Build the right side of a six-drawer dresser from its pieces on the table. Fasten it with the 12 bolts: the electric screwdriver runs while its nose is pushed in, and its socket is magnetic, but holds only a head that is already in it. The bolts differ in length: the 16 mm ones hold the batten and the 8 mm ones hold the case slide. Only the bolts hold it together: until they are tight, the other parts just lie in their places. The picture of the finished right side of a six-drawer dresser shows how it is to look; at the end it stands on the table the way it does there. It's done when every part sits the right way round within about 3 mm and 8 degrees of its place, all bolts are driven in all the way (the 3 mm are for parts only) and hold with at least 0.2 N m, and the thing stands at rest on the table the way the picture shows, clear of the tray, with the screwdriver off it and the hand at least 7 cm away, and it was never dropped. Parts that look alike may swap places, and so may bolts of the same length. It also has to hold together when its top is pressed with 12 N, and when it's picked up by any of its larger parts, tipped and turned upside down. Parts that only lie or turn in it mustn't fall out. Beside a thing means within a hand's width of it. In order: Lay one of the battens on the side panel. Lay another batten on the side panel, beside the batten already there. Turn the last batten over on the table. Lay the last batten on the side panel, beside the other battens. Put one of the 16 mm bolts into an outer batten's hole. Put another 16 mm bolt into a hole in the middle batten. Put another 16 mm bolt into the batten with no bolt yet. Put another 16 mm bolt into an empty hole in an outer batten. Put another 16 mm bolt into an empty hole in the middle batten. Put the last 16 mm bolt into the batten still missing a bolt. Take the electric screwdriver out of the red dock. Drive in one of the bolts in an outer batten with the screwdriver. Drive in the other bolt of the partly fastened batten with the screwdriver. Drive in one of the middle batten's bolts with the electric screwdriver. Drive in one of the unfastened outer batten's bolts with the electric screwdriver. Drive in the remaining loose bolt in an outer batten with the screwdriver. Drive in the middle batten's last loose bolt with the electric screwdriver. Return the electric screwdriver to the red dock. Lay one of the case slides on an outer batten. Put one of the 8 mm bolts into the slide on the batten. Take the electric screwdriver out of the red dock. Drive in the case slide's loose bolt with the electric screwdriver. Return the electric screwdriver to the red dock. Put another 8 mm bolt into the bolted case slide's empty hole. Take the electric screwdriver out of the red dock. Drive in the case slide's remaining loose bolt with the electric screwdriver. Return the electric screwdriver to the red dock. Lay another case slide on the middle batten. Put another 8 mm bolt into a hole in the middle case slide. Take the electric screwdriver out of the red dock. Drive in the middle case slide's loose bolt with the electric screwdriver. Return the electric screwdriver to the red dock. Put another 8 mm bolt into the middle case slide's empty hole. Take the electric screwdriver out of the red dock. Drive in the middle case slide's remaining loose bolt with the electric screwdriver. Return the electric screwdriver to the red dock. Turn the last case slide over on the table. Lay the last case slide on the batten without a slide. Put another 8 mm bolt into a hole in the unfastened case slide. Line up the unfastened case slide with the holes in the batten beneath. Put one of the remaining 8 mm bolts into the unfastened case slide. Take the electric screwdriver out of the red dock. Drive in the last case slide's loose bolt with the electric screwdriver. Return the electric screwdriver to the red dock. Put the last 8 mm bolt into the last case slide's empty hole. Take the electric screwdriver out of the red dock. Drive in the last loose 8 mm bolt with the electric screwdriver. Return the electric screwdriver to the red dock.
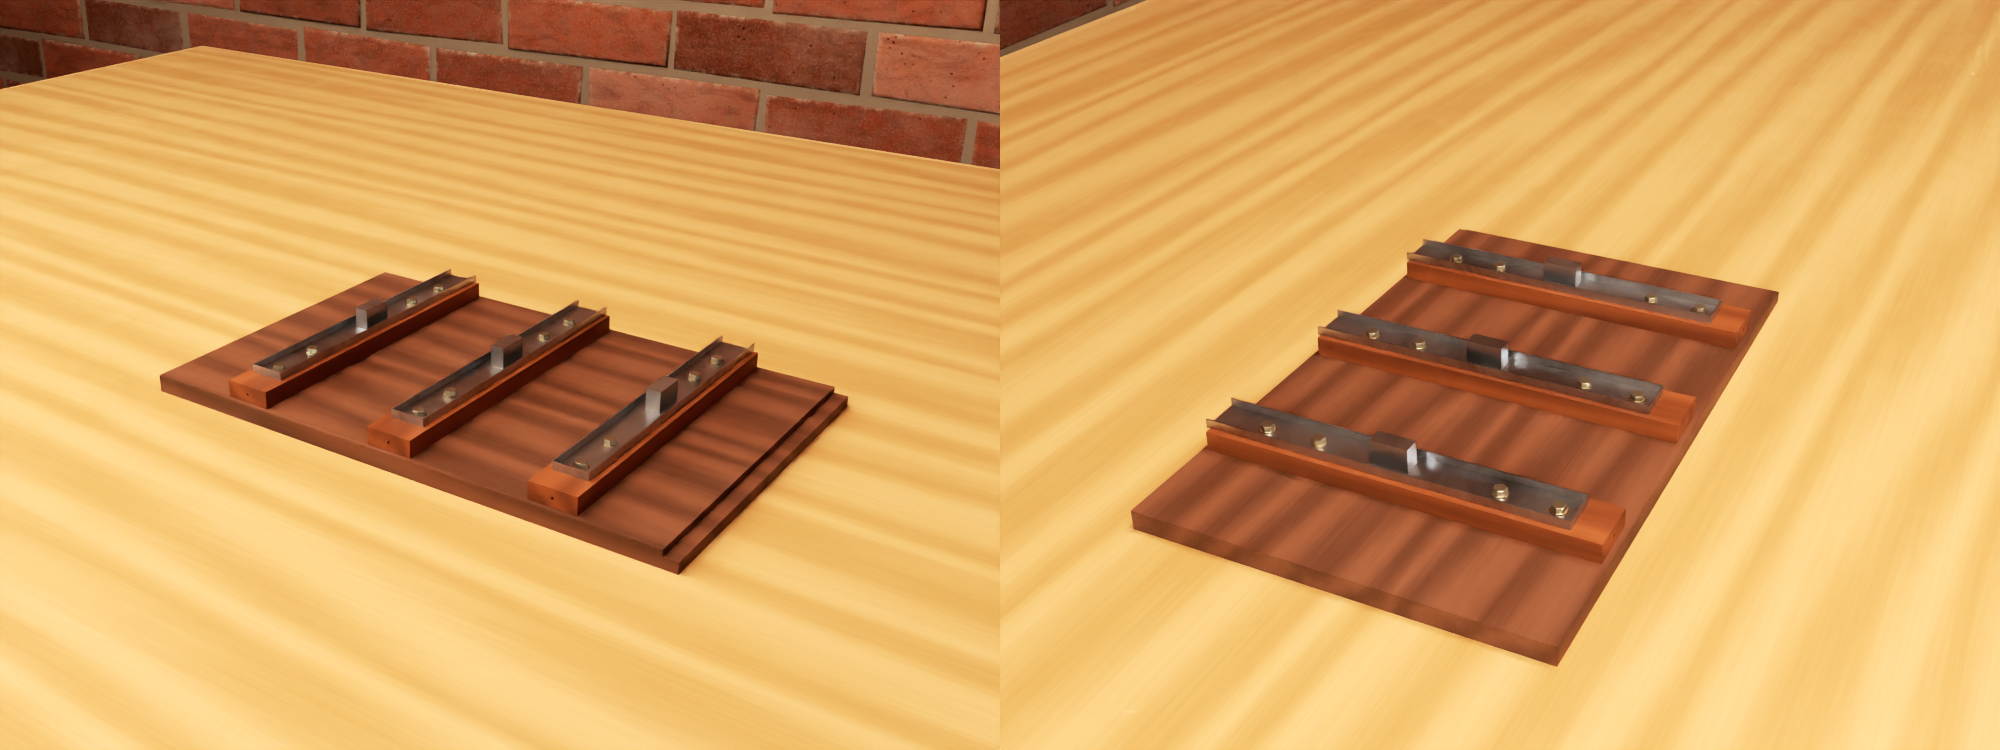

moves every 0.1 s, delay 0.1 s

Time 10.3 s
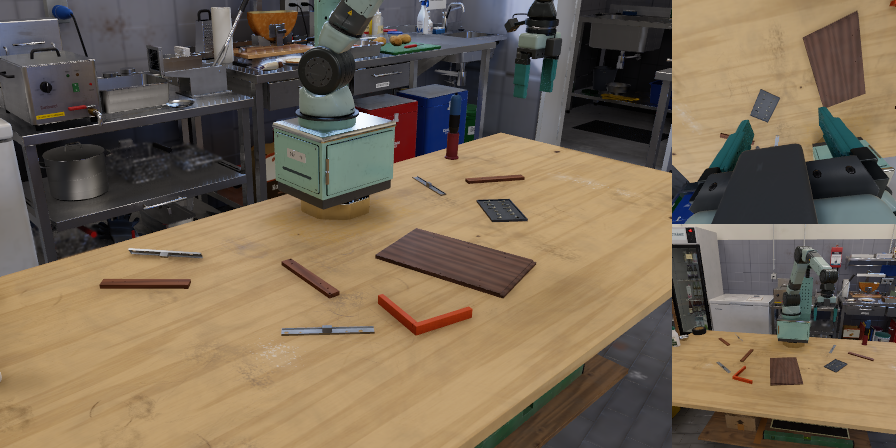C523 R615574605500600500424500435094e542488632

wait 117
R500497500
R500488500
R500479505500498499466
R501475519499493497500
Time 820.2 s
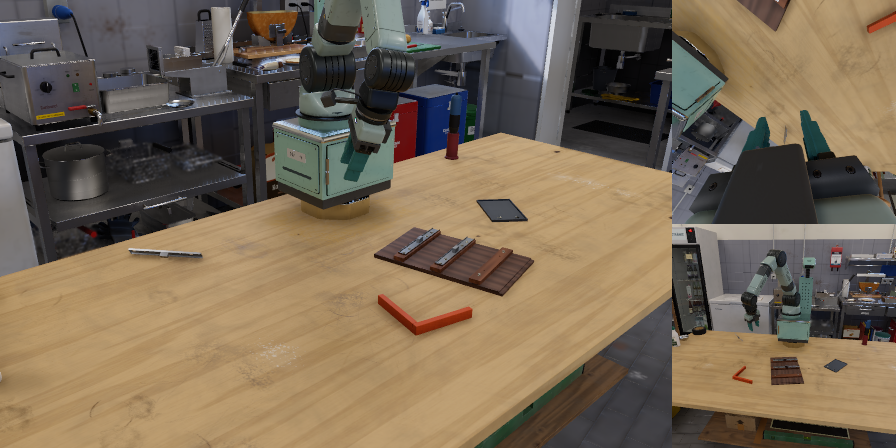C523 R504603554471591530509534407046e515494596

R449507494505506498500
R450507497505506498500
R449508499505506498500
R449508500504505498500
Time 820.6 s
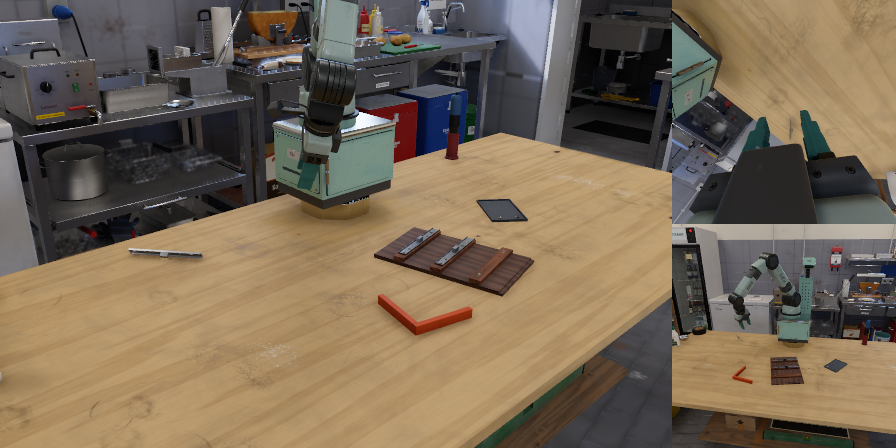C523 R481606552477589540502542409046e504499588

R448508502504505498500
R447509506504505497500
R451510507504505496500
R454513507504505497500
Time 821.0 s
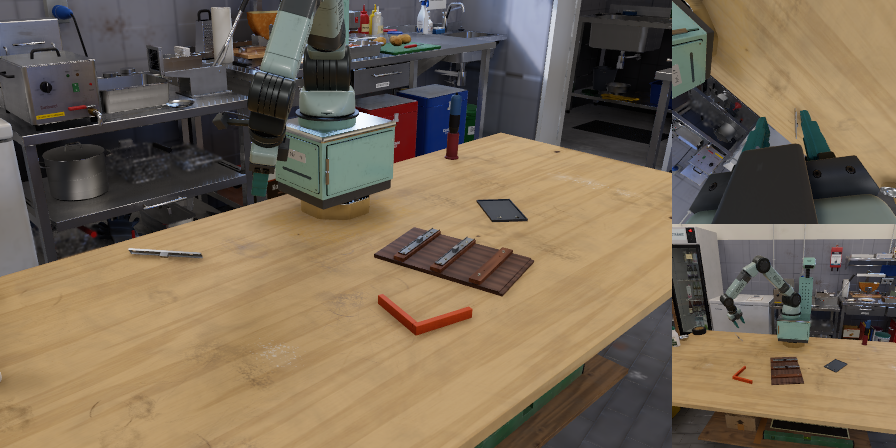C523 R459610554484587547497547412046e492504582

R453516508504506497500
R453517509503505496500
R452519511503505496500
R452522514503505496500
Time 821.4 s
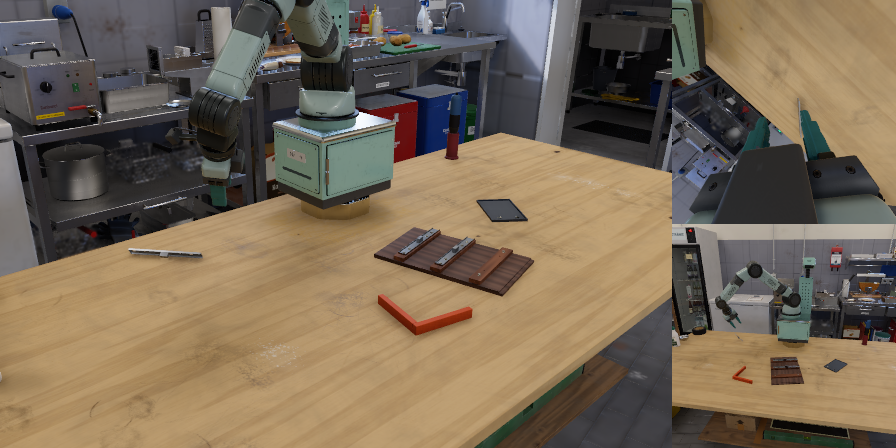C523 R438618558493585553493553415046e477514577

R455525516502505496500e467527493
R459528517501504496500
R462531518502504497500
R468533515501503497500
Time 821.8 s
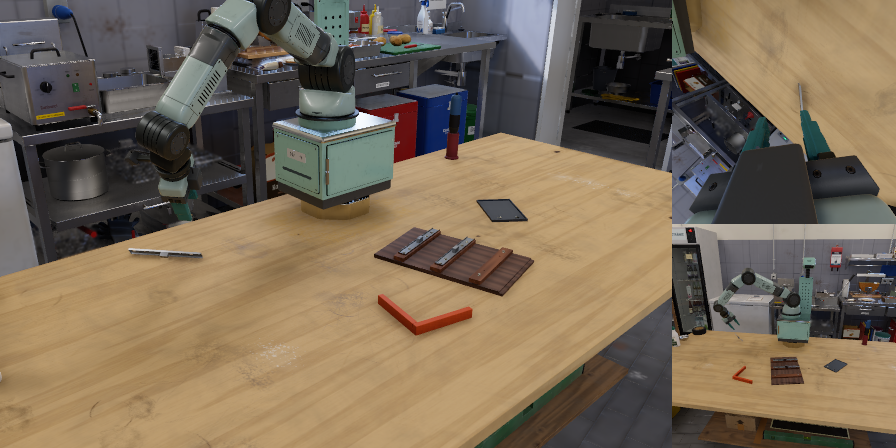C523 R420629566502583556490556418046e462526575

R471537513501503497500
R480535508
R487532505500501499500
R493525503500501500500
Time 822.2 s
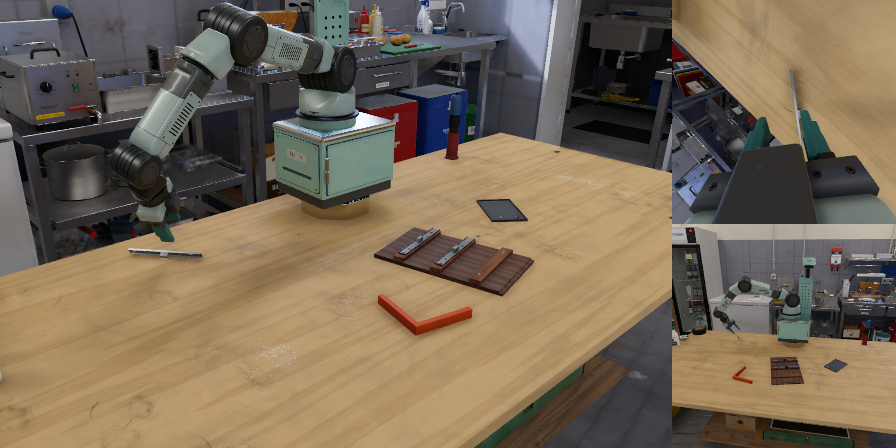C523 R411645570507582557490557419046e452541575

R497517501
R499512500
R499511500
R499507499
